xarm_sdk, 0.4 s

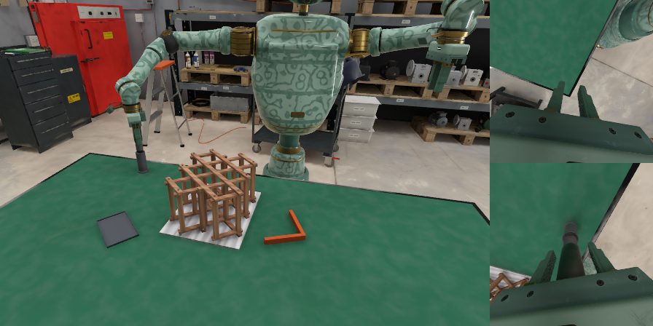R 208 -673 155, -1 3 -100, -93 -36 0, 62. L 465 336 446, 0 0 -100, -100 5 0, 26. Base. Camera 1309 -237 628, -88 1 -47, 0 100 2
right.set_servo_cartesian([208.0, -672.5, 155.2, 179.8, 1.9, -68.7])
right.set_gripper_position(479)
left.set_servo_cartesian([464.5, 335.6, 446.4, -179.8, 0.1, -92.6])
left.set_gripper_position(204)
base.move(0.0, 0.0, 0.0)

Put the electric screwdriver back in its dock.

right.set_servo_cartesian([208.4, -673.1, 161.2, 179.7, 2.0, -68.7])
left.set_servo_cartesian([464.7, 335.4, 446.5, -179.8, 0.1, -92.6])
